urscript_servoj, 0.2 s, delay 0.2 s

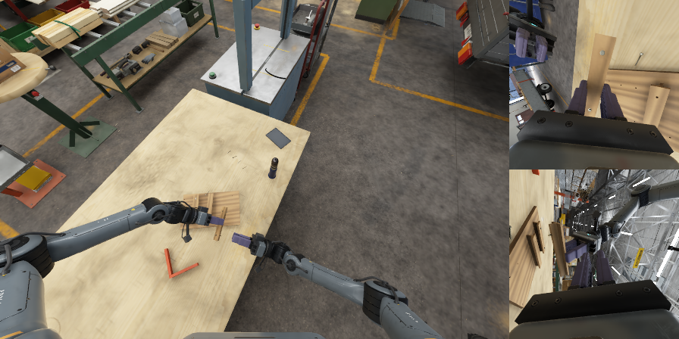R joints 8 24 -77 75 13 51 88, 275 80 167, 28 92 27, -45 -12 89, 14. L joints 49 56 -97 97 -29 13 103, 350 165 121, -3 -70 -72, 28 68 -68, 28. Torso joints 578. Base. Head 0 64. Camera 222 0 930, 44 0 -90, 0 -100 0
servoj([0.1387, 0.4273, -1.3446, 1.3120, 0.2185, 0.8824, 1.5367]) # right
rq_move(217) # right
servoj([0.8472, 0.9834, -1.6894, 1.6916, -0.5010, 0.2321, 1.7928]) # left
rq_move(180) # left
set_torso([0.578])
set_base([0.000, 0.000, 0.0000])
set_head([0.0019, 1.1183])

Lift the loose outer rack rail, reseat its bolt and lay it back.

servoj([0.1458, 0.4257, -1.3468, 1.3133, 0.2132, 0.8803, 1.5381]) # right
rq_move(216) # right
servoj([0.9941, 0.7474, -1.6978, 1.6171, -0.8142, -0.2293, 2.2089]) # left
rq_move(255) # left
set_head([0.0038, 1.1185])
